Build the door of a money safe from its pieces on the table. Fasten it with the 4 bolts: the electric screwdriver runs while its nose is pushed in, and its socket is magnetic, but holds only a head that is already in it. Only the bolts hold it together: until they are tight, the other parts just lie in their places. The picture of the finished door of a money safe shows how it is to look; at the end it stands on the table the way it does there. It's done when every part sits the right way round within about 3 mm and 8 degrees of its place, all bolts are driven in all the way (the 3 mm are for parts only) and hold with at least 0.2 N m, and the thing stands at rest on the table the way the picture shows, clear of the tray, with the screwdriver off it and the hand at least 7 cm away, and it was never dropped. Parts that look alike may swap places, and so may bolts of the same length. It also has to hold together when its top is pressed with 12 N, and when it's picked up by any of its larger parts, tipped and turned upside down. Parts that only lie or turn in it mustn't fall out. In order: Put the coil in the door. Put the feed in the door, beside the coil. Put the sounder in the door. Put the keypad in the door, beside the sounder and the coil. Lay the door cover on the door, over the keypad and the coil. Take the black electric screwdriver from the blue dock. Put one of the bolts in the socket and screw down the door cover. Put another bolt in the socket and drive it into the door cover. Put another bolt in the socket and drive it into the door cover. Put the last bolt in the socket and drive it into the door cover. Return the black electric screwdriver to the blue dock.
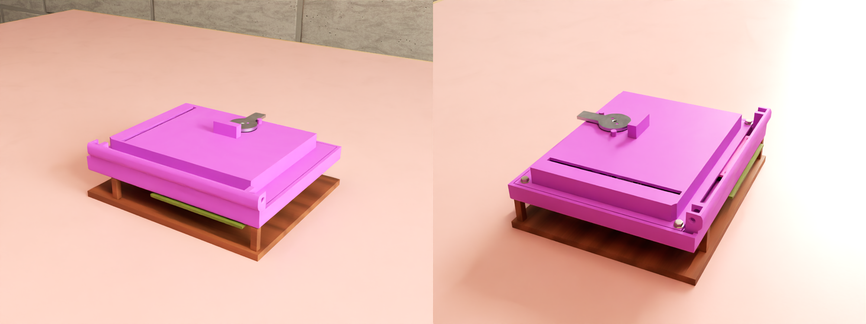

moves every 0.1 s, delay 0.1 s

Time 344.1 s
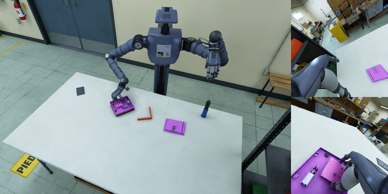C546 R435810533506598483411497455046t515504625i515586626m507545564r490542557l479541552e417744622 L601683481500600500511500599096t515512623i521394624m504394625r487393622l472396602e645696535

R500501499503500501500
R500501498504499502500
R500500498504499502500
R501501499504500502500
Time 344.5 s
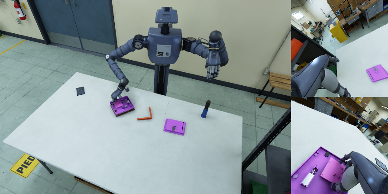C546 R435810533504599488411498454046t515504625i515585626m507545564r490542557l479541552e417745620 L601683481500600500511500599096t515512623i521394624m504394625r487393622l472396602e645696535

R501501498504500502500
R501501498504500503500t500509500
R501501498503500502500
R501501498503500502500i500492499
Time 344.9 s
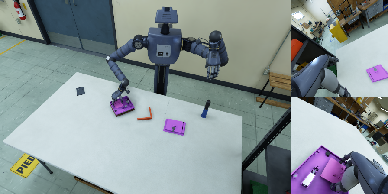C546 R435811532500600494411497454046t515504625i515585626m507545564r490542557l479541552e419748618 L601683481500600500511500599096t515512623i521394624m504394625r487393622l472396602e645696535

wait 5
Rt501506500i501495500
Rt500501500i500499500
Rt500499500i500501500
Rt500498500i500502500
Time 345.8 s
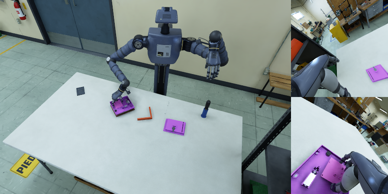C546 R435811532499600496411497454047t514502624i515586625m507545564r490542557l479541552e420749616 L601683481500600500511500599096t515512623i521394624m504394625r487393622l472396602e645696535

Rt500497500i500503500
Rt500496500i500506500m500500501r500500501l500500501
Rt500498500i500506500m500499505r500499505l500498504
Rt500501500m500499507r500499505l500499504
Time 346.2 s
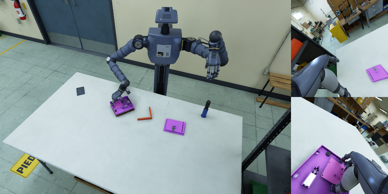C546 R435811532499600496411497454055t514498624i515592625m507544565r490542558l479541553e420749616 L601683481500600500511500599096t515512623i521394624m504394625r487393622l472396602e645696535

Rt501502500m500499507r500499506l500499505
Rm500500505r500499505l500499504
Rl500499503
Rm500500502
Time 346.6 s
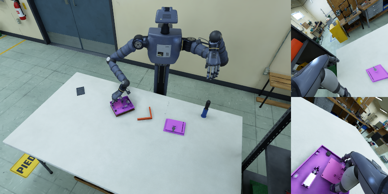C546 R435811532499600496411497454053t515500624i515593625m507543574r490540566l479539559e420749616 L601683481500600500511500599096t515512623i521394624m504394625r487393622l472396602e645696535

Rl500500501
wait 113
Li498500500m500512501r500507501l500501500
Li496500500m500543488r500533498l502518507
Li495500500m501558464r502561474l505549500
Lm502542455r502554453l507562474
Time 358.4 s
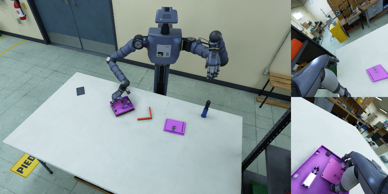C546 R435811532499600496411497454053t515500624i515593625m507543574r490540566l479539559e420749616 L601683481500600500511500599093t515512623i519394624m504413624r487406623l472401605e645696535

Li498500500m502518467r504529453l505542454
Lm501504486r501506474
Lm500502493l501500481
Lr500500495l501499493
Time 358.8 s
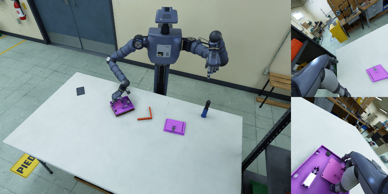C546 R435811532499600496411497454053t515500624i515593625m507543574r490540566l479539559e420749616 L601683481500600500511500599072t515512623i515395624m506456578r490460571l478461564e645696535

Lm500500497r500499496l500499497
Ll500500499
hold
hold
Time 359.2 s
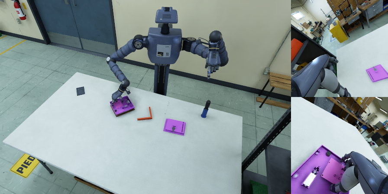C546 R435811532499600496411497454053t515500624i515593625m507543574r490540566l479539559e420749616 L601683481500600500511500599072t515512623i515394624m506456574r490460566l479461560e645696535

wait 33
R500497500 L501504501500501500500
R500489501 L502513504500504500500e513506509
R499479500 L504523506500508501500e524509518
R497470496501497499500 L506532509500511502500e530513525
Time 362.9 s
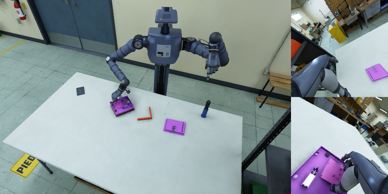C546 R435808532499600496411497454053t515500624i515593625m507543574r490540566l479539559e419748616 L601687482500600500515500599072t515512623i515394624m506456574r490460566l479461560e647697537

R496468492503494497500 L506536511500513502500
R493472489504492496500 L504533510500512502500
R490476486505489496500 L503532508500512501500
R489474483504486496500 L503536510500513501500
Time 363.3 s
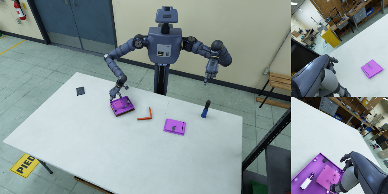C546 R433795529504600500416503446053t515500624i515593625m507543574r490540566l479539559e415741614 L604701487497600500533501594072t515512623i515394624m506456574r490460566l479461560e658705546

R490472482503485497500 L505539512500513502500t500494502i500506502
R492473484503486498500 L505534512500512502500t500488502i500511502
R491473485502486499500 L505532511501511501500t500489501i500512501
R487468483500483501500 L505535511501512501500t500489500i500511500
